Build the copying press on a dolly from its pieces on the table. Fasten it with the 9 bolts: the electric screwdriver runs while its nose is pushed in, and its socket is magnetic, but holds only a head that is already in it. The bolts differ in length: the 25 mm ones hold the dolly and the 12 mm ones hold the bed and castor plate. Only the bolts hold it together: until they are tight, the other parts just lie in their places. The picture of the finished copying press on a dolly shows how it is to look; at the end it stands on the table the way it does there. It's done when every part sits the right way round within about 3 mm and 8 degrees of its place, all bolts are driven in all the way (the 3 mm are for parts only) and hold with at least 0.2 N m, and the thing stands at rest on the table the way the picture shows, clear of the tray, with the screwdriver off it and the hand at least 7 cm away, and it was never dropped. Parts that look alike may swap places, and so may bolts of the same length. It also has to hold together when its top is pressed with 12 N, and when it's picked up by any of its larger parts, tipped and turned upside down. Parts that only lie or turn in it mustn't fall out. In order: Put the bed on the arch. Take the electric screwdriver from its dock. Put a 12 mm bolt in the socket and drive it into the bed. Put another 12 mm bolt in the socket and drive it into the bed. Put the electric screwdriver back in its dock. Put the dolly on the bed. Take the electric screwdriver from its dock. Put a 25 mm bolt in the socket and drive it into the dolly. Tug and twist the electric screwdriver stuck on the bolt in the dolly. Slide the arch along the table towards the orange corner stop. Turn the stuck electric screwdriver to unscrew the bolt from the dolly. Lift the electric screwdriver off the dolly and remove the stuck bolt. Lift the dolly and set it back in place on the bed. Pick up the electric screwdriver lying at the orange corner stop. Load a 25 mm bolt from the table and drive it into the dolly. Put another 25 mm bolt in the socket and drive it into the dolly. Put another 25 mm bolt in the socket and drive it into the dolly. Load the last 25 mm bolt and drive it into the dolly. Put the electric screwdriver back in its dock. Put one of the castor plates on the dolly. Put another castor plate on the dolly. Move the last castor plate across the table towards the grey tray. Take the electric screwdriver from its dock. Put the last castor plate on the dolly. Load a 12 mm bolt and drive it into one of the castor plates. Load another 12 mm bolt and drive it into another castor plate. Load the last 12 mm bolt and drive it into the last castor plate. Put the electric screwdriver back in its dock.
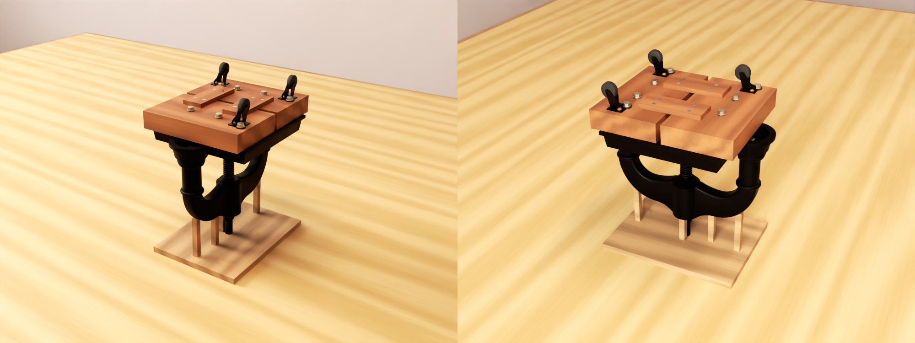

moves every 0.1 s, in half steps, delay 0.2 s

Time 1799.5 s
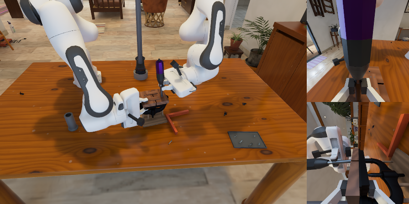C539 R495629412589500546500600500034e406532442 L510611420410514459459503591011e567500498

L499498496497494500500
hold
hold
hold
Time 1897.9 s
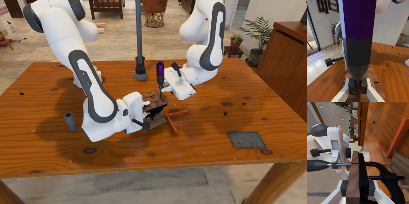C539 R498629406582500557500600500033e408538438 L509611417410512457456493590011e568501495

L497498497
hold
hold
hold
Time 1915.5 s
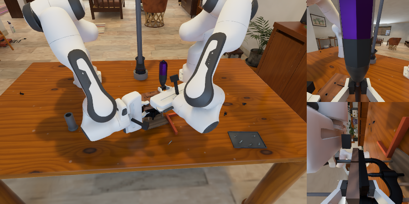C539 R497629407582500557500600500033e407538439 L511611420441495581581497559011e579532453

L499498499499490501500
L499498499499482501500
L499498499499476501500
R500500503 L499500499497468500500
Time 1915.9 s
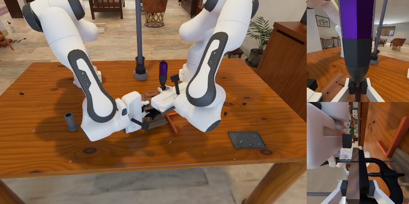C539 R497629407582500557500600500033e407538439 L511611419437495577577497563011e579531454

L500500500497466500500
L499500499496464501500
L500500500499466501500
L500500500499466501500
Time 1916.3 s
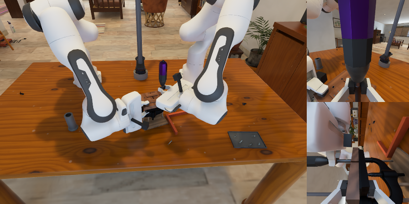C539 R497629407582500557500600500034e407537439 L510611419420495560560497580011e581525459

L503500500497466500500
L501500501497466500500
L501500501499466499500
L501500501499466499500
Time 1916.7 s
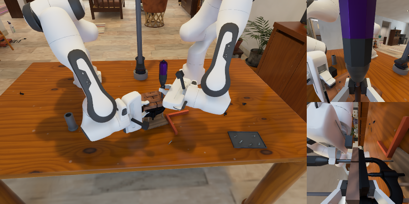C539 R497629407582500557500600500034e407538439 L510611419407494537537497593010e582518466

L501500501499464499500
R499502501 L501500501500466500500
L503500503500470500500
L503502503499468499500
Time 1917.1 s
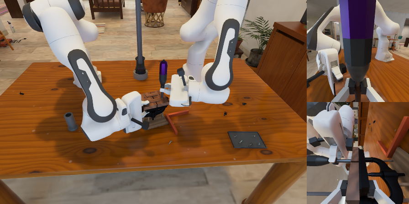C539 R497629407582500557500600499034e407537439 L510611418401495509509498600010e581512473

R499502501 L500502503500466497500
L500502503501464499500
L501502504500462500500
R499502501 L501502504500462500500
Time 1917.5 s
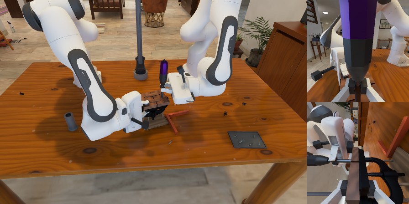C539 R497629407582500557500600499034e407537439 L510611418401495486486498599010e578508479

L500502503500464500500
L500502503501466501500
L501502504500472500500
L501502504501484499500
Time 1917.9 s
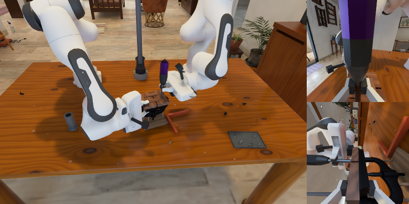C539 R497629407582501557500600499034e407537439 L511611417410495457457498590010e573504487

hold
L500502506500498500500
hold
hold
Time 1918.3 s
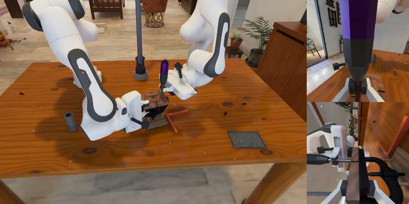C539 R497629407582501557500600499034e407537439 L511611417413496450451498587010e572503489

hold
hold
L497500506
hold
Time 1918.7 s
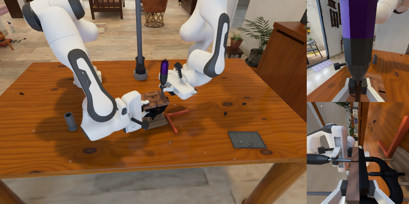C539 R497629407582500557500600499034e407537439 L511611417414495449449498586010e571503489

hold
hold
hold
hold
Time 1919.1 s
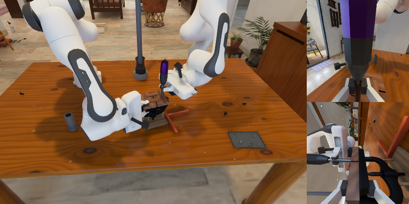C539 R497629407582500557501600499034e407537439 L511611417415495448448498585010e571503489

hold
hold
hold
L496500504499502501500
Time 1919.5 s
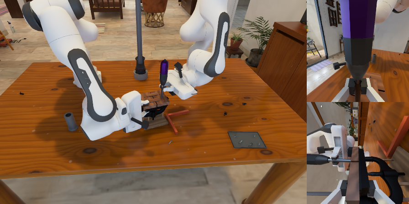C539 R497629407582501557500600499034e407537439 L511611417414496449449497586010e571503489

hold
hold
hold
hold
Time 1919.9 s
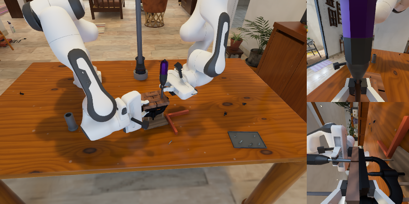C539 R496629407582501557500600499034e407537439 L511611417414496450450498586010e571503489

hold
hold
hold
hold
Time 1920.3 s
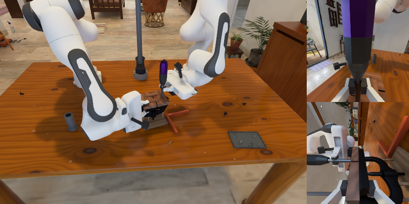C539 R497629408582501557500600499034e407537439 L511611417414496450450498586010e571503489

hold
hold
hold
hold
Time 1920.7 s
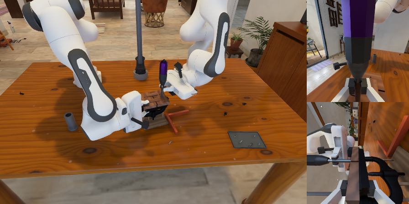C539 R497629408582500557500600499034e407537439 L511611417414496449449497586010e571503489

hold
hold
hold
hold
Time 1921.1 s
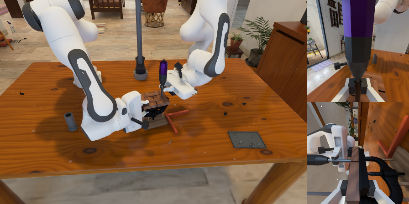C539 R497629408582500557500600499034e407537439 L511611417414496449449498586010e571503489

hold
hold
hold
hold
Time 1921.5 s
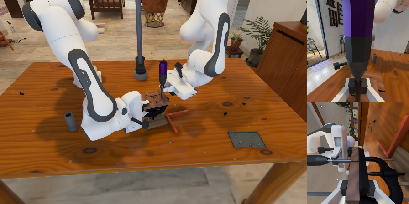C539 R497629408582500557500600499034e407537439 L511611417414496450450497586010e572503489

hold
hold
hold
R497500497
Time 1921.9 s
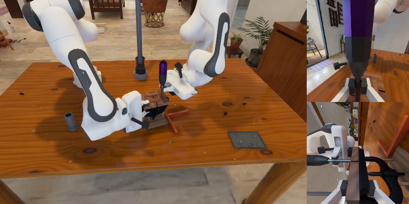C539 R497629408582500557500600499034e407537439 L511611417414496450450497587010e571503489

hold
hold
hold
hold
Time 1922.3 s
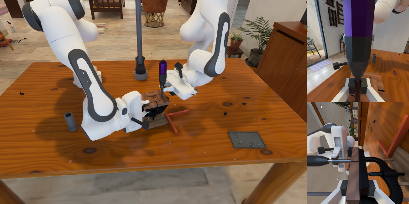C539 R497629408582500557500600499034e407537439 L511611417414496449449497586010e572503489

hold
hold
hold
hold
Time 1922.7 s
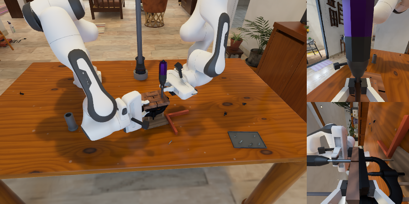C539 R497629408582500557500600499034e407537439 L511611418413496450450497587010e572503489

hold
hold
hold
L494498503497502500520
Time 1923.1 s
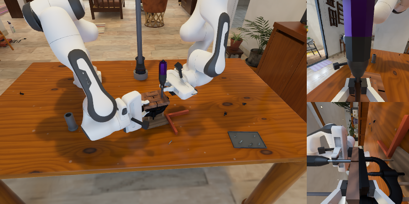C539 R497629408582500557500600500034e407537439 L511611417414496449450497586010e571503489

hold
hold
hold
hold
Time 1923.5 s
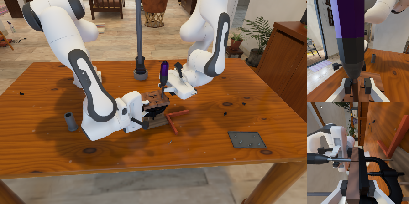C539 R497629408582500557500600500034e407537439 L511611418413496450450498587030e572503489

L501500496500510506500
L503502494500522508500
L504502496497538506500
L501498499494550500500
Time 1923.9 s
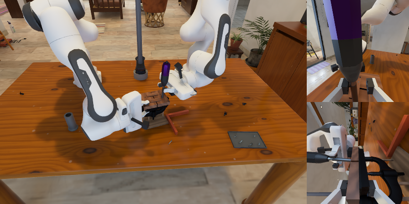C539 R497629408582500557500600500033e407537439 L511611417411493455455497589030e572504487

L501500501494554497500
R497500500 L500500503494556497500
L500500503494556497500
L500500503494556497500
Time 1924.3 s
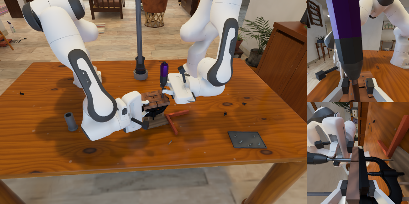C539 R497629408582500557500600500033e407537439 L511611418401492489489499599030e578509479

L500500503494558497500e518536453
R496500499 L500500503496558499500
L503500503496556499500
L503500503497556497500
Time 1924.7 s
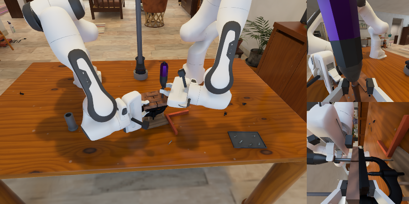C539 R497629408582500557500600500033e407537439 L511611418405494531531503595030e582515469

L503500500497556497500
L501500501496554499500
L501500501497544500500
R497500500 L500500500499534501500
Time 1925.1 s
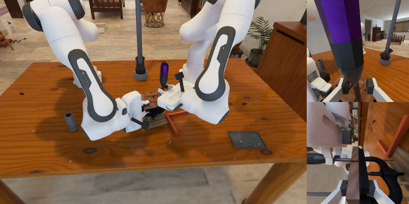C539 R497629408582500557500600500033e407537439 L512611419426497567567504574030e582525459

L500500500500520500500
L500500500500506500470
hold
R496500501
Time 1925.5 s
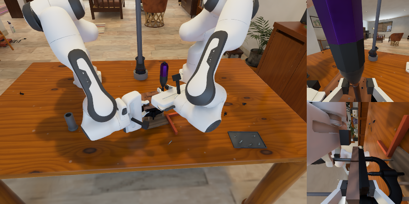C539 R497629408582500557500600500033e407537439 L512611419441498581581505559030e580532453

hold
L499500499
L499500496497492503500
L500500497497484503500
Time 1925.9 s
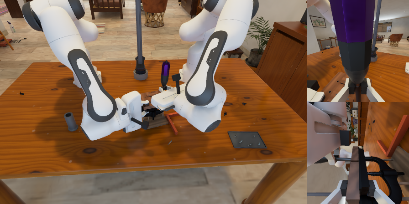C539 R496629408582500557500600500034e407537439 L512611419442498581581503558011e580532453

L500500497497476503500
L499500496494466503500
L500500497494466503500
R499500501 L500500497494462503500
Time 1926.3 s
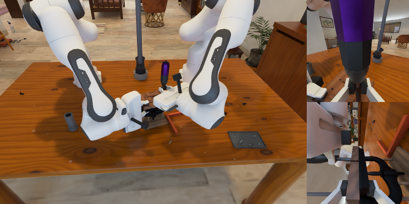C539 R496629408582500557500600500034e407537439 L512611419429497571571503571011e581527457

L500500497494462503500
R499500501 L500498497496462501500
L501498499496466501500
L501498499493466501500
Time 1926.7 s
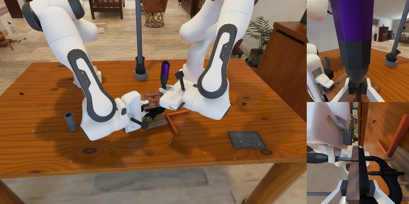C539 R496629408582500557500600500034e407537439 L511611419414497551551503586011e582522462

L501498496493462501500
R499500501 L503498497496464501500
L501500499497462500500
L500500500497464500500
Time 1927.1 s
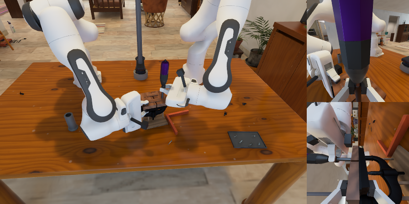C539 R496629408582500557500600500034e407537439 L511611418404498527527503596010e582515469

L500500500494464500500
L500500500497466500500
L500500500497464500500
L500500500496462499500
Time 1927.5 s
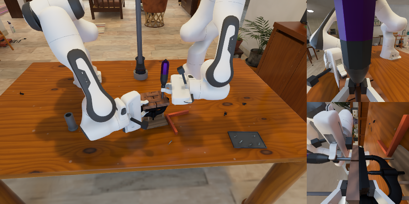C539 R496629408582500557500600499034e407537439 L511611418400498502502503600010e580510477

L500500500496466499500
L500500500496464499500
L500500500497462500500
R500502503 L499500501497464500500
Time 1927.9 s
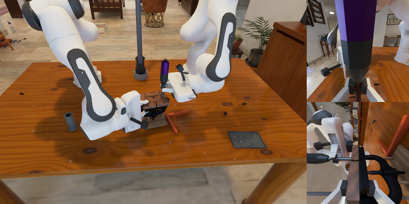C539 R496629408582500557500600499034e407537439 L511611417404498472472503596010e575505485

L497500503496472499500
L497500503496480499500
hold
hold
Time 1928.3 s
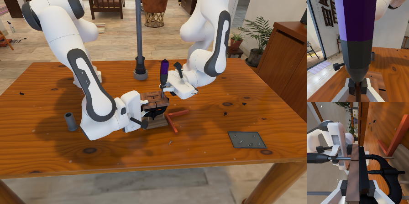C539 R496629408582501557500600499034e407537439 L511611417411499453453503588010e572503489

hold
L497500503497500500500
hold
L496500504
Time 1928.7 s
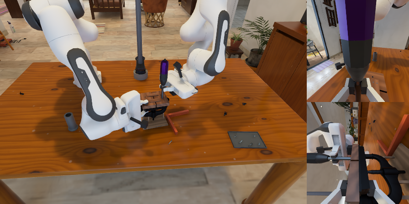C539 R496629408582501557500600499034e407536439 L511611417413499451451503587010e571503490

hold
hold
hold
hold
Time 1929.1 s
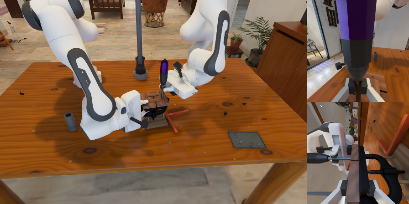C539 R496629408582501557500600499034e407536439 L511611417413499450450503587010e571503490

hold
hold
hold
hold
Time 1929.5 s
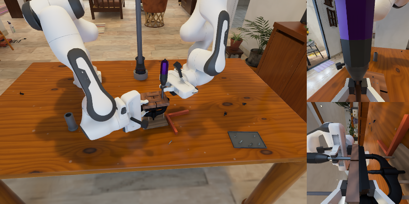C539 R496629408582501557500600499034e407536439 L512611416414498448448504586010e571503490

hold
hold
hold
hold
